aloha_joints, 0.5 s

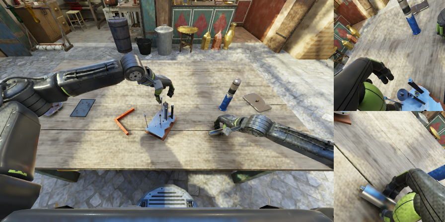R joints 39 72 -62 121 42 -49 43, 425 -280 19, 0 0 -100, 97 26 0, 22, tips 15 26 124, 24 63 125, 6 63 125, -10 40 58, -21 40 53. L joints 88 33 -86 101 74 -56 26, 508 9 179, 1 -6 -100, -68 73 -5, 46, tips 15 -16 124, 23 -77 125, 6 -78 126, -10 -40 66, -21 -39 60. Torso joints 364. Base. Head 0 50. Camera 99 -2 568, 64 0 -77, 0 -100 0
[1.531, 0.572, -1.498, 1.767, 1.292, -0.969, 0.459, 0.48, 0.015, -0.016, 0.124, 0.023, -0.077, 0.125, 0.006, -0.078, 0.126, -0.010, -0.040, 0.066, -0.021, -0.039, 0.060, 0.679, 1.264, -1.088, 2.106, 0.730, -0.857, 0.757, 0.23, 0.015, 0.026, 0.124, 0.024, 0.063, 0.125, 0.006, 0.063, 0.125, -0.010, 0.040, 0.058, -0.021, 0.040, 0.053, 0.364, 0.000, 0.000, 0.000, 0.001, 0.872]

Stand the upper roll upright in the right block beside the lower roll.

[1.531, 0.573, -1.498, 1.770, 1.291, -0.969, 0.460, 0.48, 0.015, -0.016, 0.124, 0.023, -0.077, 0.125, 0.006, -0.078, 0.126, -0.010, -0.040, 0.066, -0.021, -0.039, 0.060, 0.709, 1.283, -1.068, 2.137, 0.777, -0.892, 0.743, 0.08, 0.017, 0.048, 0.117, 0.022, 0.051, 0.121, 0.006, 0.054, 0.120, -0.010, 0.043, 0.056, -0.021, 0.041, 0.051, 0.364, 0.000, 0.000, 0.000, 0.001, 0.872]
